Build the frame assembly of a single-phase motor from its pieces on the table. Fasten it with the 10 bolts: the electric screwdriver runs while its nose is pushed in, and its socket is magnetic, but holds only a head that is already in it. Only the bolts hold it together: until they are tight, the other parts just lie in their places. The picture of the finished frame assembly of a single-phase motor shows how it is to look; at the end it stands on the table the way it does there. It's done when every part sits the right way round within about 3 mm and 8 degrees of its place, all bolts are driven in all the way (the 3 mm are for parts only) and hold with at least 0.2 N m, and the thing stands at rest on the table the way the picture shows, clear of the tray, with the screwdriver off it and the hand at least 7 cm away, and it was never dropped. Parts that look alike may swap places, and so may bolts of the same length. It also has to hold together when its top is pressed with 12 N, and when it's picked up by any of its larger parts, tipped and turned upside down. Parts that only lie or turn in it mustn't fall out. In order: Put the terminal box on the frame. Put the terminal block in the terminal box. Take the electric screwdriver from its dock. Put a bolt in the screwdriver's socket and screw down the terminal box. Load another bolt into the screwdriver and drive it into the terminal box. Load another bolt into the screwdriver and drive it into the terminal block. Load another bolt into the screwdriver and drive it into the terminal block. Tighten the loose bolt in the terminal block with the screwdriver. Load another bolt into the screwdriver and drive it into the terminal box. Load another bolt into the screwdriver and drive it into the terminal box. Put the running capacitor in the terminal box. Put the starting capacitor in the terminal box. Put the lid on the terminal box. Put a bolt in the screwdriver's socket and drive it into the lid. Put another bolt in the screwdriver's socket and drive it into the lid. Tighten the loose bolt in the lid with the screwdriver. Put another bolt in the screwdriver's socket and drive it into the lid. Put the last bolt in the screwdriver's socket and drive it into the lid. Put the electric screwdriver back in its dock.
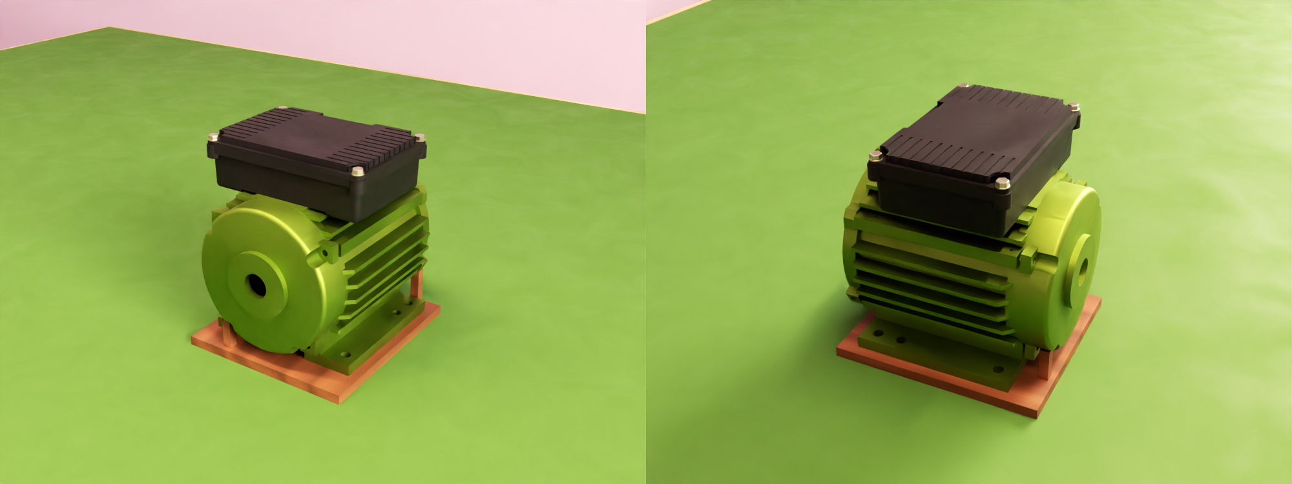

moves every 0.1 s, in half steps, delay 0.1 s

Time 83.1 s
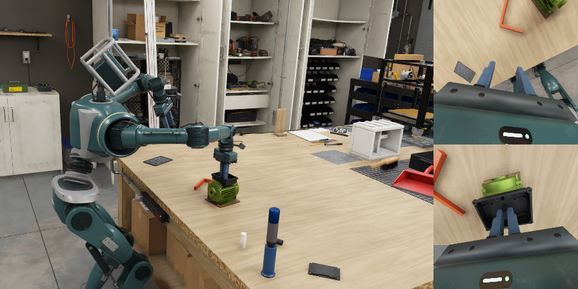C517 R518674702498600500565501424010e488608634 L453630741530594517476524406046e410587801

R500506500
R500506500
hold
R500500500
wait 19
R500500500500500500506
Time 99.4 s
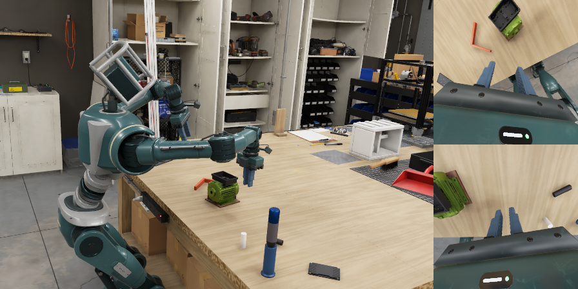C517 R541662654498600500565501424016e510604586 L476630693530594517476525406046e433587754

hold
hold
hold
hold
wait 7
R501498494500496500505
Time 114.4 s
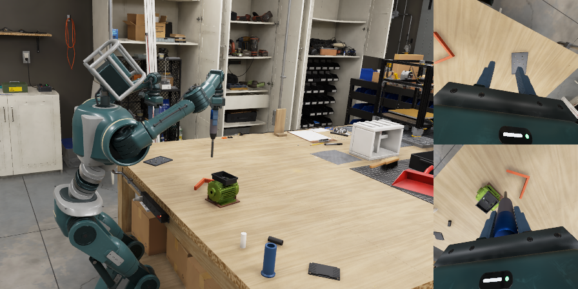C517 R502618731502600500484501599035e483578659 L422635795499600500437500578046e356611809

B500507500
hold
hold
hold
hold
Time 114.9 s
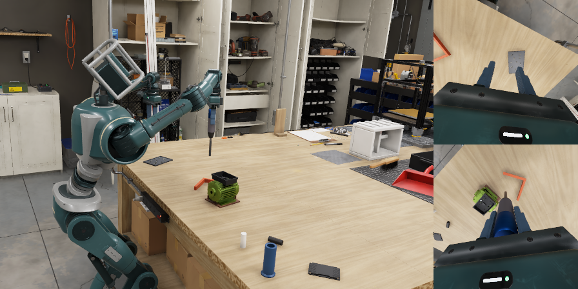C517 R501618733502600500484501599035e482578661 L421635796499600500437500578046e355611810

hold
hold
hold
L500500500
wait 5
L500502500500500500504
L500514508500498500500
L500530518500496500513
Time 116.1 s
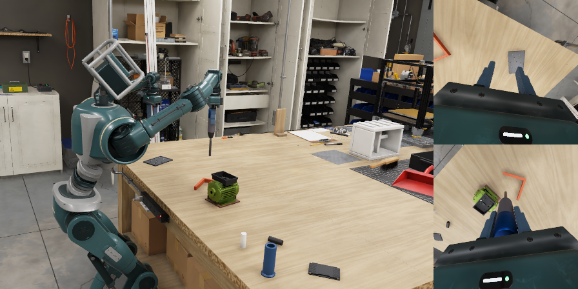C517 R500618733502600500484501599035e482578661 L421635797499600500437500578050e355611810

L501552531500492500500
L503570538500488500512
L501582543500486500500
L500588545500486500514
L502590545500488500500
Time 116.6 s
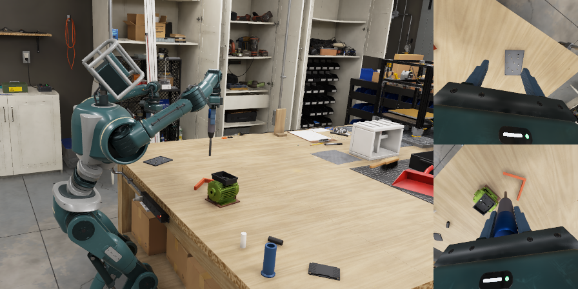C517 R500618733502600500484501599035e482578661 L422652806499600499430500572075e349616810

L504592544500488500513
L504590546502486500500
L502588547502486498510
L501582543502488498500
L502572536500488500504
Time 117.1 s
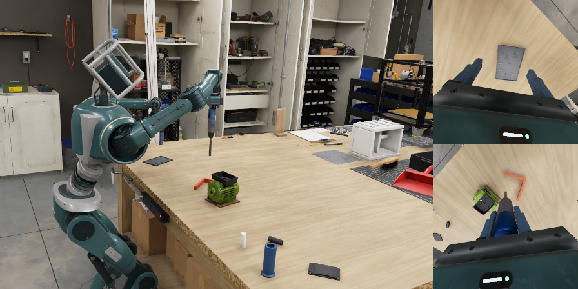C517 R500618733502600500484501599035e482578661 L423677818499600499422500562101e349621809

L502552528500492500500
L502536520500494500500
L501520512
L499510506502498500500
L499504504
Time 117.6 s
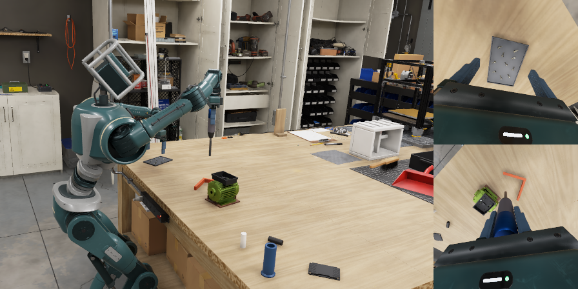C517 R500618733502600500484501599035e482578661 L423688824499600499418500558105e351623810

L500502502500500500504
L500500500
hold
L500498500500500500497
hold
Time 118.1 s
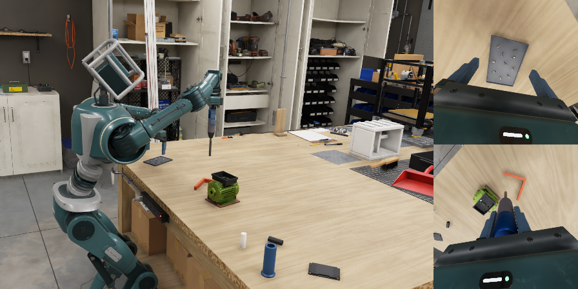C517 R500618733502600500484501599035e482578661 L423688824499600499418499557108e351623810

hold
hold
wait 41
L500500500500496498497
R498498502 L500500502502484498500e498492500
R497498503 L503500503502466500493
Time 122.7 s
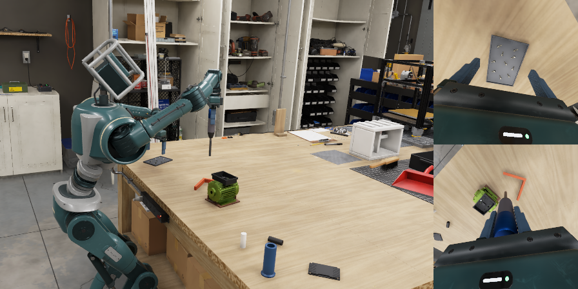C517 R500618733502600500484501599035e482578661 L423688825500600499415500553103e350623810

L506500507504448499500
L507502511504436499493
L505500511506428499500
L505500511506422499492
L507498511506422499500
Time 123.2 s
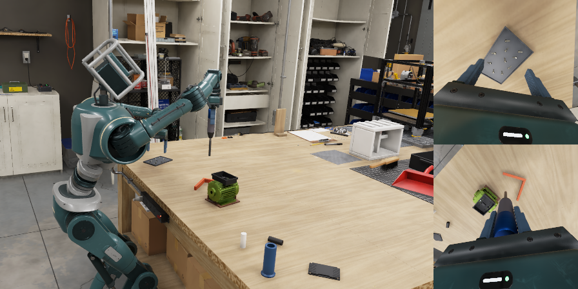C517 R500618733502600500484501599035e482578661 L425688827499600504400500496081e352623810

L507498511504422501492
L504500509504422501500
L504500509505422503493
L506500509505422503500
L506500509505422503492e525498503
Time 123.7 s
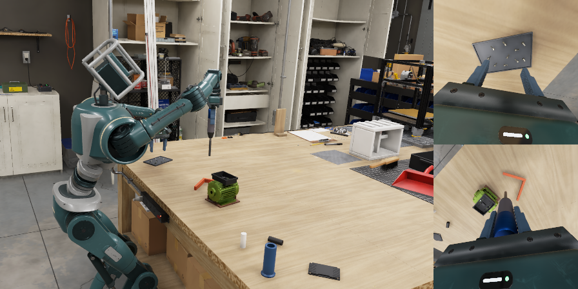C517 R500618733502600500484501599035e482578661 L427688830494600506423499436066e357624810

L506502509503422503500
L506500507503422505492
L504500507501422506500
L506500507501422506492
L506500507501422504500
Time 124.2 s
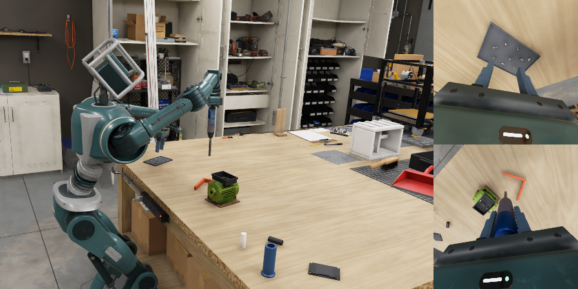C517 R500618733502600500484501599035e482578661 L428688833486599501493499400042e365625811

L507500505501424504493
L506500507499422506500
L508500506499422504492
L510500506499422504500
L509500504497422505492e515498501
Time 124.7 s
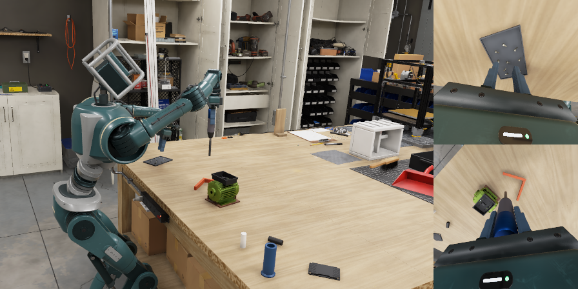C517 R500618733502600500484501599035e482578661 L430688834485598490555500416027e370626810

L509500504497422503500
L510500506497422503493
L510502506495426503500
L510512506494432501500
L509528504498450500500
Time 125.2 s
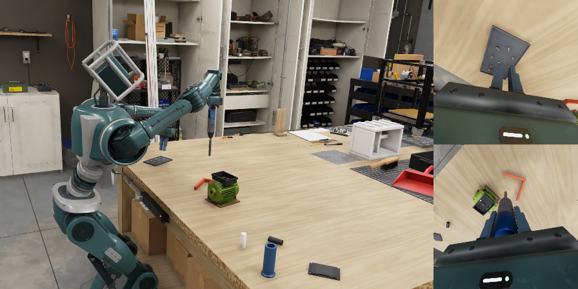C517 R500618733502600500484501599035e481579661 L433689836493597478596501472012e372627810

L505542503500468500500
L502544502500484500500
L500536500500494500503
L500524500
L500512500500502500496
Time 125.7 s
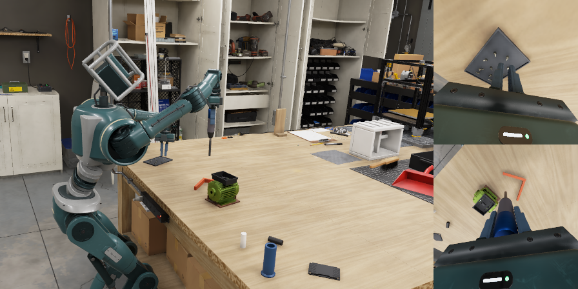C517 R500618733502600500484501599035e482579661 L434699836498597476600501494015e372631810

L500504500
hold
L500500500
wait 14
L500502500500498500500
L498504500500494500500
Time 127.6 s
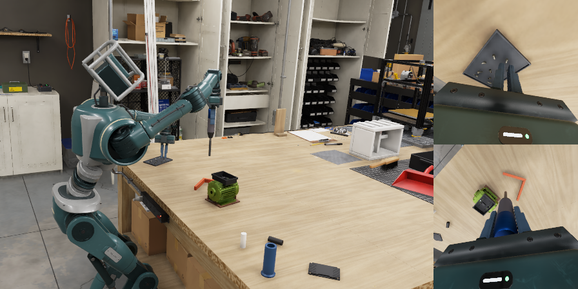C517 R500618733502600500484501599035e482579661 L434700836498597476600501493009e373631810

L498506498500494500500
L498506498500496500500
L498508500
L498510502500498500500
L500510500
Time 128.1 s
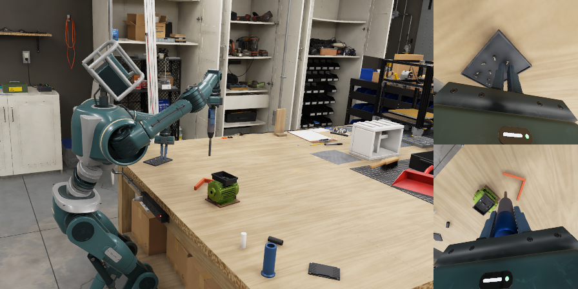C517 R500618733502600500484501599035e482579661 L433702836498597476600501497009e372632810

L500508498
L500506498
L500500500
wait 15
L500500500500500500491
hold
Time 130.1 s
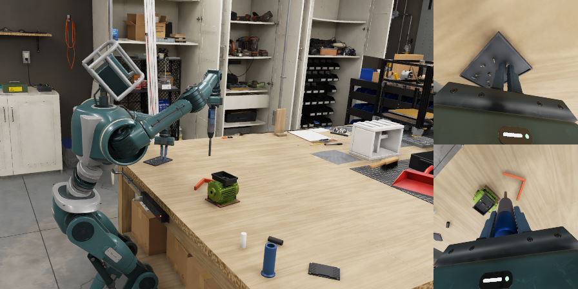C517 R500618733502600500484501599035e482579661 L433703836498597476600501497008e372632810

hold
hold
hold
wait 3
L500492500
L500476500
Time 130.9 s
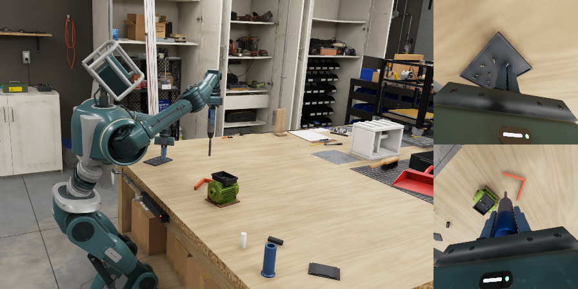C517 R500618733502600500484501599035e482579661 L433702836498597476600501497002e372632810

L502460498502502500500
L505452493504506499500
L512452481508516498500
L523458464514530499500
L535468447521544495500
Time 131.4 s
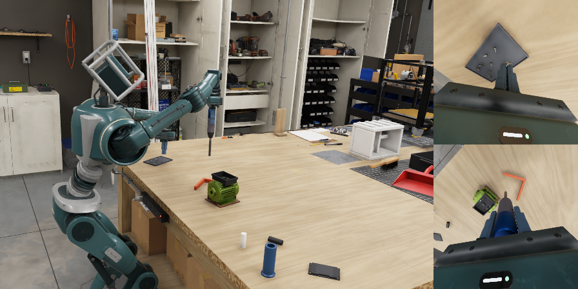C517 R500618733502600500484501599035e482579661 L435692833498598481599500488002e370628810

L548478430527558492500
L556484422530566487500
L563486418531568483500
L567486415528568477500
L567484413525570474500
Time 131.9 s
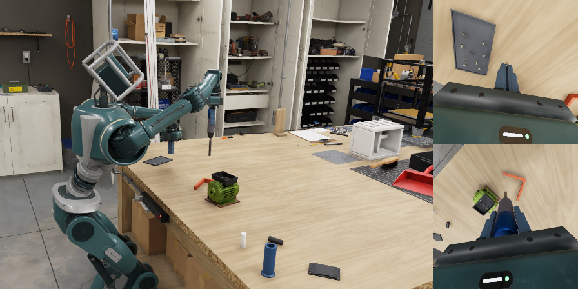C517 R500618733502600500484501599035e482579661 L452686812509599510573500432002e372627810

L566482411521570473500
L565482407518568469500e514498499
L567480405513568466500
L567478405509568465500
L567480405504568464500
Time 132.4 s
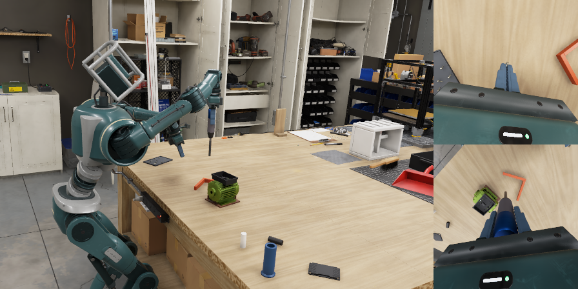C517 R500618733502600500484501599035e481579662 L470680787543590508518500402002e376627810

L565480399500570463500
L563478400496570464500
L563478398490568465500e531514491
L561476398486568466500
L557476397482568467500
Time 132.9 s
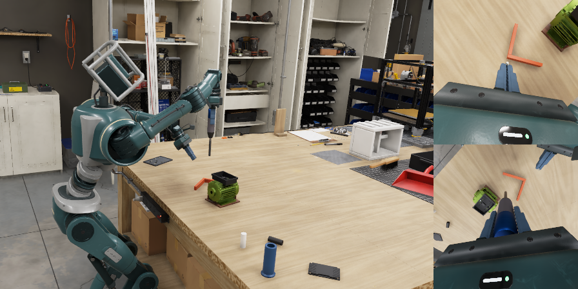C517 R500618733502600500484501599035e482579661 L486675761563573473461500408002e384632808

L555476397479568470500
L550478405476562477500
L539482417479552480500
L527486439482540486500
L516490462490526490500
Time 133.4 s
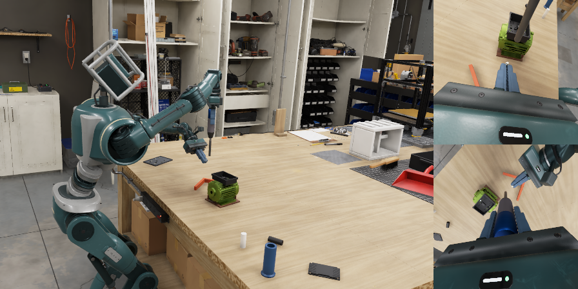C517 R500618733502600500484501599035e482579661 L499668735548549427416500445002e400644798

L509494477495514495500
L506496488498508498500
hold
hold
hold
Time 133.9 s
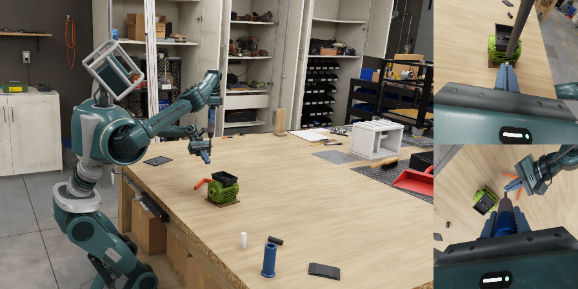C517 R500618733502600500484501599035e482579661 L500667732543546422412500452002e403645795

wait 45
R498502498
R495514497
R497520497
R500516498
R500510500500522502500 L500498500
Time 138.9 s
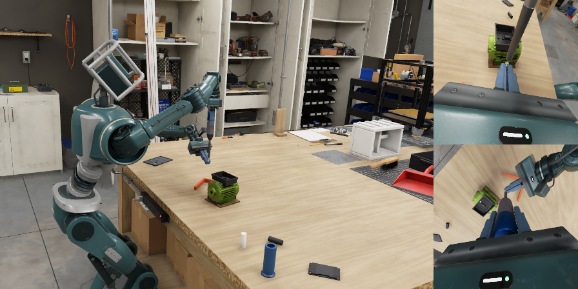C517 R500621733502600500484500599035e483580660 L500667731543546422412500452002e403645795

R500506500500568500500
R500502498500590500500
R498498498500574500500
R500498500500526500500
R500498502500454500500
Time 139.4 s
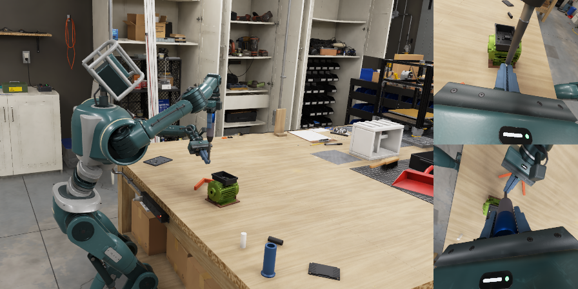C517 R500623733501600499536500593035e482579660 L500667731543546422412500452002e403645795

R500498502500402500500e504510501
R500498500500386500500
R500498500500384500500
R500498500500382500500
R500498498500426500500
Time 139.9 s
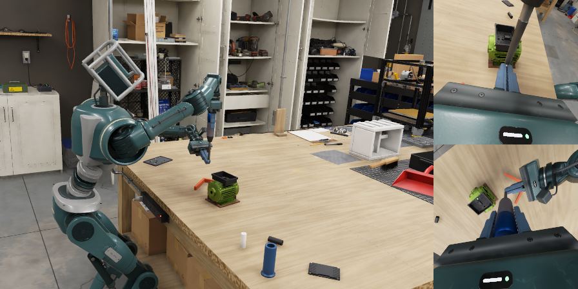C517 R499623733501600500450500587035e485583660 L500667731543546422412500452002e403645795

R500498498500518500500e495492497
R500500498500588500500
R500498500498614498500
R500498500498616498500
R500498500500618500500e487480499
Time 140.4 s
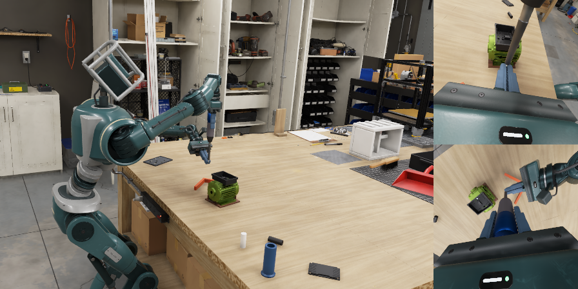C517 R500623733501600500490500600035e483581660 L500667731543546422412500452002e404645795

R500498498500594500500
R498494498500552498500
hold
hold
hold
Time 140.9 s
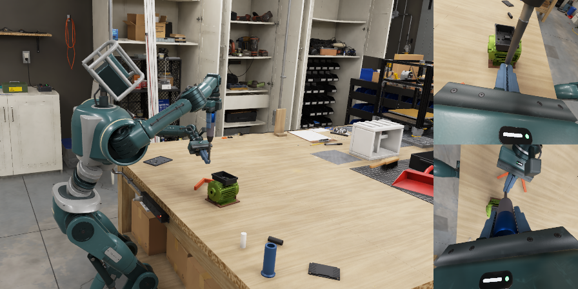C517 R500622733501600499543500590035e482578660 L500667732543546422412500452002e403645795

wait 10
R500496500
hold
hold
R500496500
hold
hold
hold
hold
hold
hold
hold
hold
hold
R498498500500494500500
R498496500500484500500
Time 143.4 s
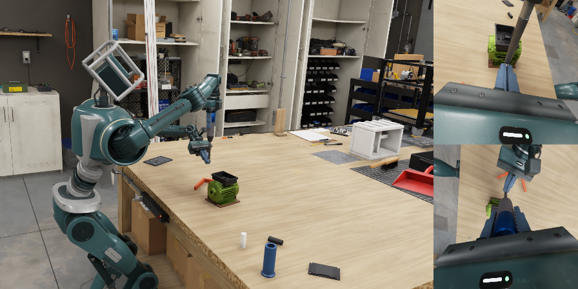C517 R500622733501600499542500591035e482578660 L500667732543546422412500452002e403645795

R500496500500470500500
R500496500500454502500
R500496500500444502500
R500494500500444500500
R500494500500454500500
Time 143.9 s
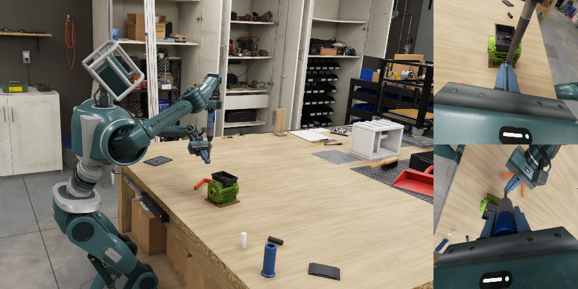C517 R500622733501600500506500600035e483580660 L500667732543546422412500452002e403645795

R500496500500468500500
R500500500500480500500
R500504500500490500500
R498504498500522500500
R498504498500572500500e495486495
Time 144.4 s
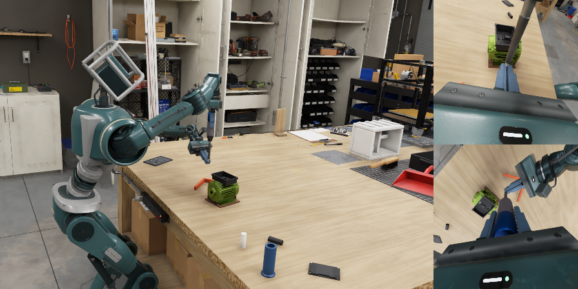C517 R500622733501600500486500599035e483581660 L500667732543546422412500452002e403645795

R498502498500590500500
R500500500500572500500
R500500500500518500500
R500498500500446498500
R498498500500398500500
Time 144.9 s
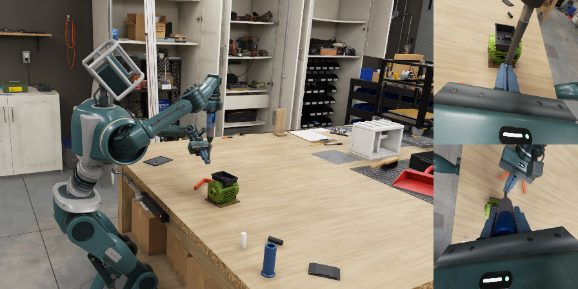C517 R500623733501600499529500596035e483580660 L500667731543546422412500452002e403645795

R500500500500386500500e506514501
R500500502500384500500
R498498502500382500500
R500498500500432500500
R500498500500528500500
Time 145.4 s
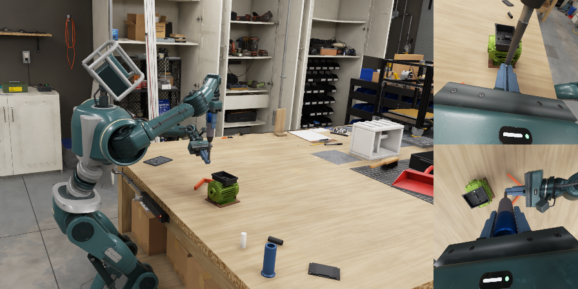C517 R499623733501600501433500574035e485584660 L500667732543546422413500452001e403645795

R500498498500594500500e491482498
R500496498500614500500
R500496498500616500500
R500498498500618500500
R500496498500594500500
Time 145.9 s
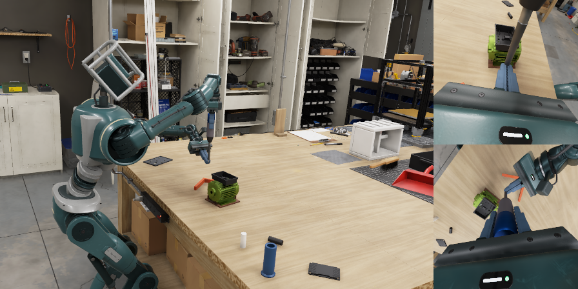C517 R500623733501600500514500599035e483580659 L500667731543546422412500452001e403645795

R500494500500546500500
R500494500
L498502500500500500500
hold
hold
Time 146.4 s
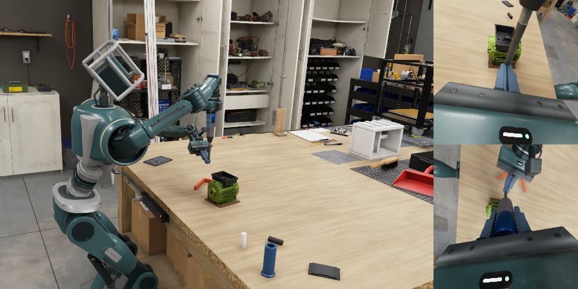C517 R500623733501600500544500590035e483579659 L500667732543546422412500452002e403646795

hold
hold
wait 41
R500498500e494494501 L500504500500500500515
L500504500500500500508
hold
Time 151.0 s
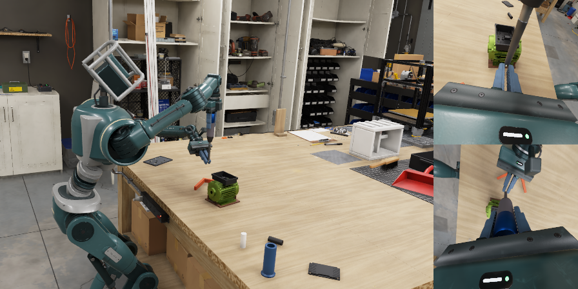C517 R500623733501600500543500590035e482579660 L500668732543546422412500452015e403646795

hold
R500500500
hold
hold
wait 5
R500486498 L494500512
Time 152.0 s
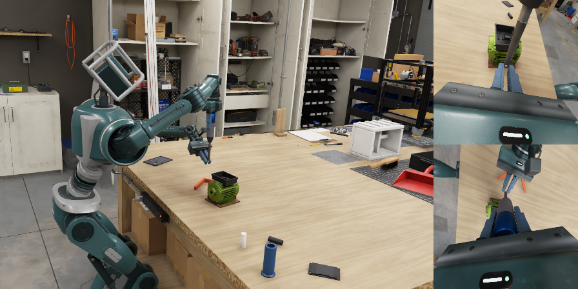C517 R500623733501600500543500590035e482579660 L500667732543546422412500452009e403646795

R503474495500498500500 L486502528502498500500
R519474477500484500500 L471508552505488503500
R543486455500470500500 L461514570510474508500
R560494437500462500500 L457518582518456514500
R564496430500456500500 L452520589523440519500
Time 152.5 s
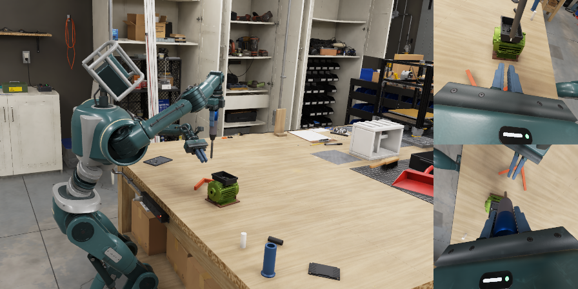C517 R508619725501600500526500597035e484579654 L492670746554554435423500436009e390641804

R565494426500452500500 L449520593522432524500
R567496425500454500500e517508449 L448518596516430527500
R559502435500460500500 L448518596513430530500
R542510451500468498500 L445518592511430532500
R522522472500480498500 L443520591507430533500
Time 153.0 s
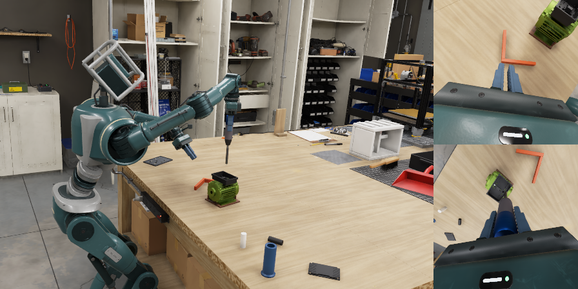C517 R523620707501600500488500599035e489582641 L479676772563576484476500403009e374629810

R510534488500492500500 L439518592504428534500
R501538496 L436520590498428535500
R500532498 L435520586493430534500
R500524498 L435520582489430533500
R500514500 L436518580487430532500
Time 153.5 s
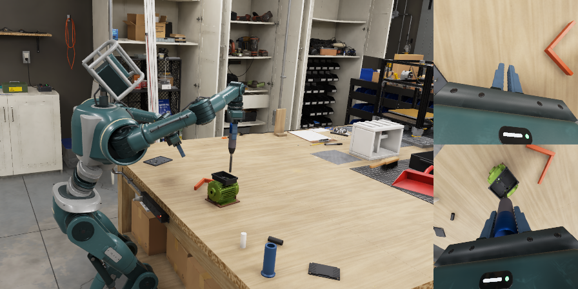C517 R525629705501600500484500599035e491586638 L461681796536592515540499408009e369627810

R500506500 L436516578482430531500e494488501
L432514579478430528500
L432514579475430524500
L435514576474432520500
L439514573471432517500
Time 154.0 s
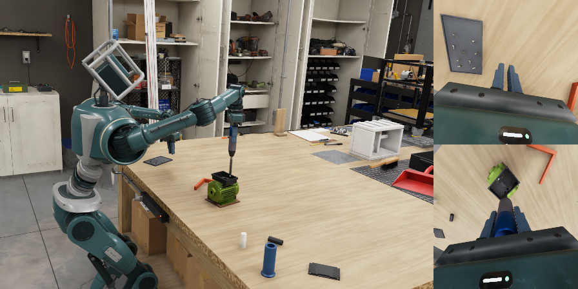C517 R525630705501600500484500599035e492587637 L443686817504600507587500451009e366626811

L443512572470430513500
L448512569469432507500
L450516569470436503500
L461528554478450501500
L473542535485466499500
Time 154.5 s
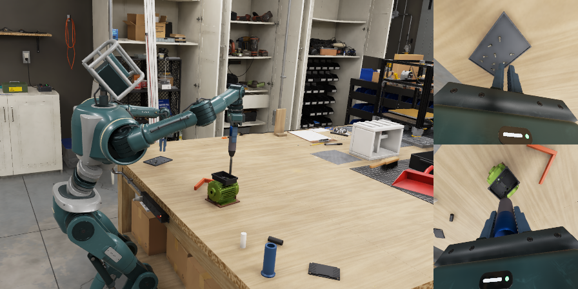C517 R525630705501600500484500599035e492587637 L430689834501598482600500504009e362627810

L486546518492480500500
L494540508
L500528500
L500518500500500500500
L500508500
